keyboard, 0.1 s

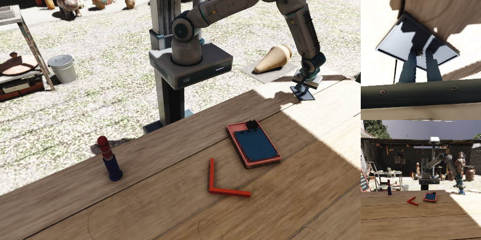R 599 669 898, 28 90 33, -77 0 64, 14. Base. Camera 688, -1 69 72, 100 2 0

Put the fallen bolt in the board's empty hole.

> a1 r1 s1 i5 l4
